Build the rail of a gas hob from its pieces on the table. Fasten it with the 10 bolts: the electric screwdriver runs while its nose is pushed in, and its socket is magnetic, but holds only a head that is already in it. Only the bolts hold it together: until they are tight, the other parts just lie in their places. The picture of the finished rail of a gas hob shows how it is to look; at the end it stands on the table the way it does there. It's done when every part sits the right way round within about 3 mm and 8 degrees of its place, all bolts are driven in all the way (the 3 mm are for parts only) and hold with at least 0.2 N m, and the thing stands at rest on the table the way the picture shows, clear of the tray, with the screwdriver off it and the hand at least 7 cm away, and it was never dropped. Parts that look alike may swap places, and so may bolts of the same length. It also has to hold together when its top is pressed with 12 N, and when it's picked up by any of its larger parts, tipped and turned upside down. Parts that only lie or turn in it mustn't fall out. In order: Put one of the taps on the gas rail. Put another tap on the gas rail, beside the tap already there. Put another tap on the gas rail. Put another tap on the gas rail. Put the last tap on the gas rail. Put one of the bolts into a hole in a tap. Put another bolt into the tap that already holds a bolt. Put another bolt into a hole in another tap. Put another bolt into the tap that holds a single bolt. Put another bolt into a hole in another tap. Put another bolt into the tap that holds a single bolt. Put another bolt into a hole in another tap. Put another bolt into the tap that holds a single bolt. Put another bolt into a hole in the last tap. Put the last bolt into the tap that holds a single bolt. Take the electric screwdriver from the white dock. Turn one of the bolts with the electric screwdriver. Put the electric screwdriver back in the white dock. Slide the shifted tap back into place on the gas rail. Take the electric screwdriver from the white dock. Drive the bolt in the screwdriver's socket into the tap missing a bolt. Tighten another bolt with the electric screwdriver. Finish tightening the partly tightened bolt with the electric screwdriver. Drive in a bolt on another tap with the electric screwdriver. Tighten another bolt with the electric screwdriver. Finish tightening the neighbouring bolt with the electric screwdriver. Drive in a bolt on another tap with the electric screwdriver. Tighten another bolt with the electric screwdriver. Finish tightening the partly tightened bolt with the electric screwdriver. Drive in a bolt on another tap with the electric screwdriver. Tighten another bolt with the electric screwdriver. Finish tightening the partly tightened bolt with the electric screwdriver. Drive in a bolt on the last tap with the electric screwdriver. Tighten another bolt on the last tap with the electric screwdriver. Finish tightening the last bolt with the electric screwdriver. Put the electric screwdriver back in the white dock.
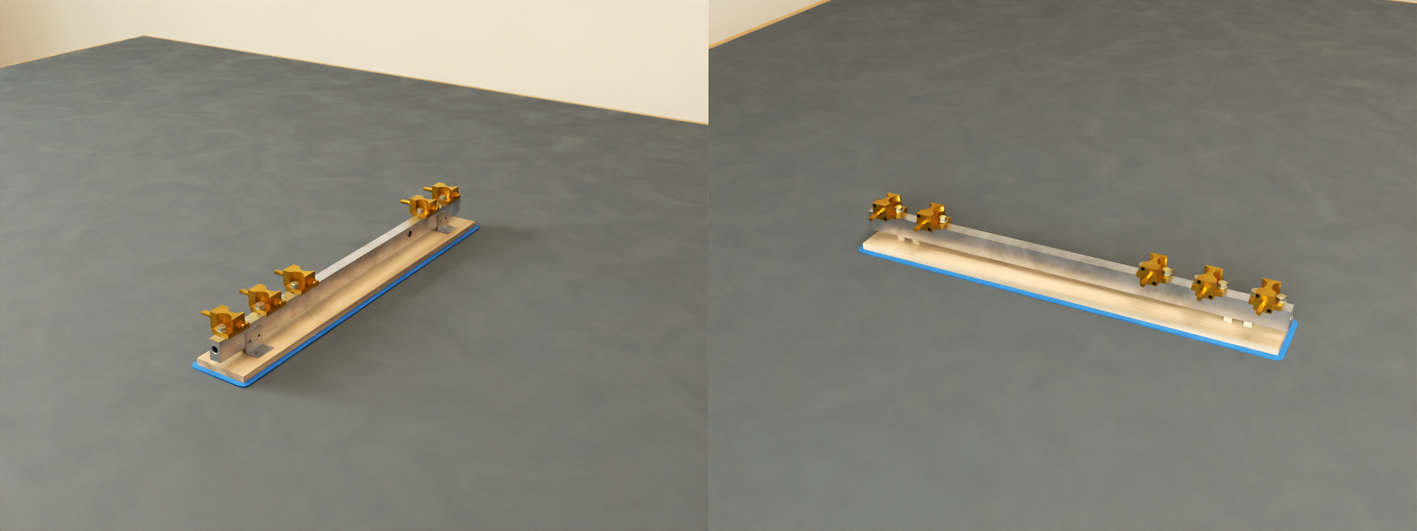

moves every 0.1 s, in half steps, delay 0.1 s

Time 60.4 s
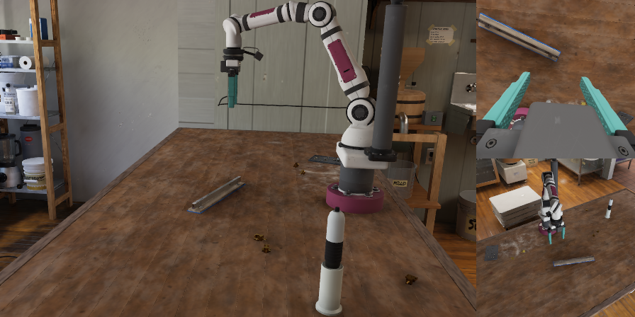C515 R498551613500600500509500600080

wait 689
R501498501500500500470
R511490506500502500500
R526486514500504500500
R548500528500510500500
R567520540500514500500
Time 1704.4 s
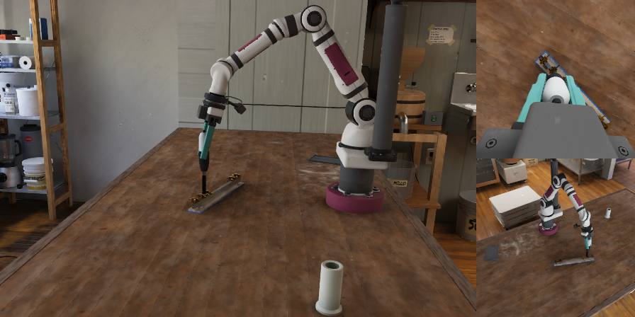C515 R477581559477597491471502596030

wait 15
R500498500
R500496500
hold
hold
hold
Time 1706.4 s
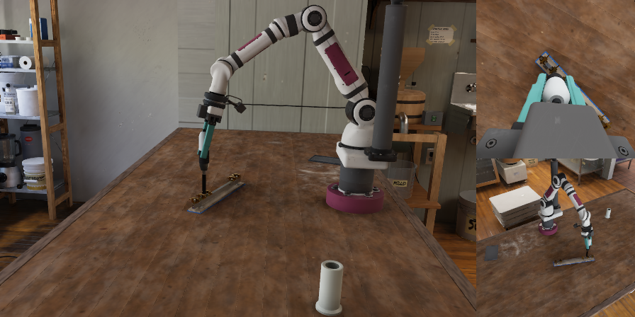C515 R477581559477597491471502596030

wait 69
R500496500
R501490499
R500482497
R497478494
R496480490
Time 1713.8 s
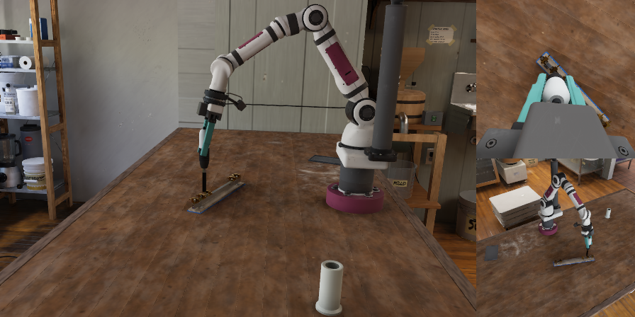C515 R477578558477597491471502596030

R496488487501500501500
R494494486503500503500
R494496486503500503500
R494498486504500501500
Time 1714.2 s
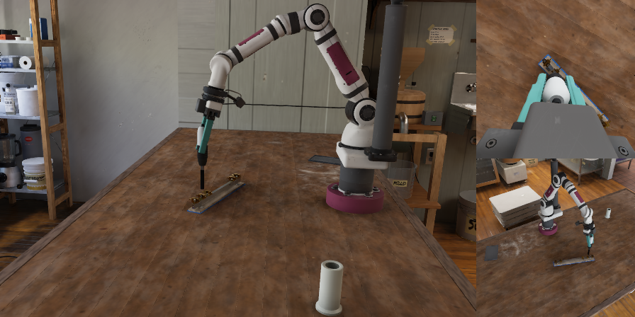C515 R476576556476597493471500596030

R496498490
hold
hold
hold
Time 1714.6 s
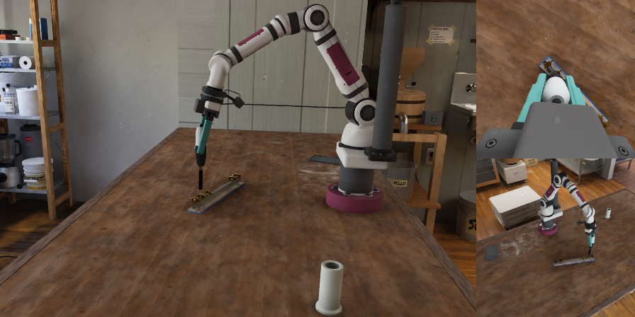C515 R475576554476597494471498596030

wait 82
R501504499
R503512500
R503516500
R500516500
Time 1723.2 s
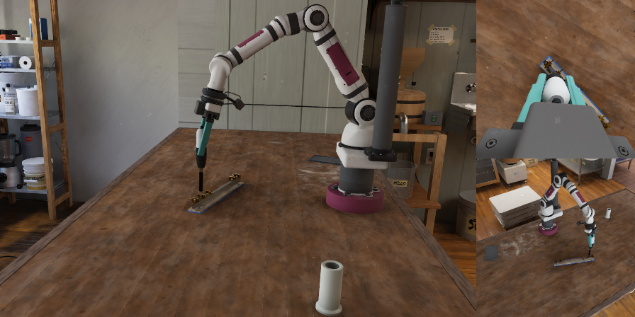C515 R475578554476597494471498596030

R500510500
hold
hold
hold
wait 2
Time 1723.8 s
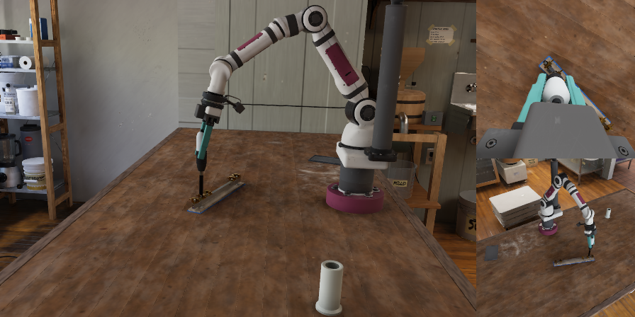C515 R475580554476597494471498596030

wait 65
R500500500
R500502500
R500504500
R501504501
R500504503
R499504501
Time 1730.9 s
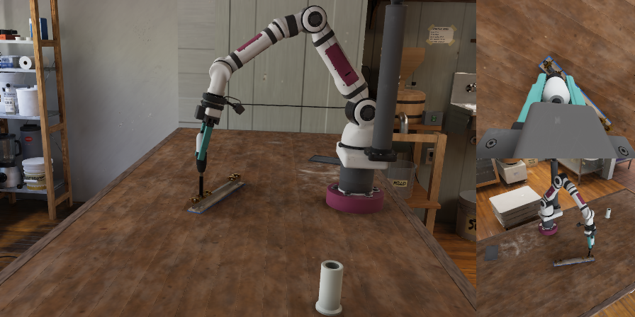C515 R476581554476597494471498596030

R499504501
R501506501
hold
R500504500
